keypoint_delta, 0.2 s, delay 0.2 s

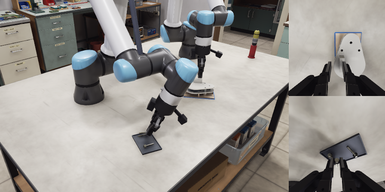R 27 575 758, -40 91 6, -17 -1 -99, 13. L 286 524 1167, 3 100 0, -16 0 -99, 27. Camera 628, 0 50 87, 100 0 0

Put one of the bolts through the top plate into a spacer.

R519469561545516484549516497 L559473558503501501497500501
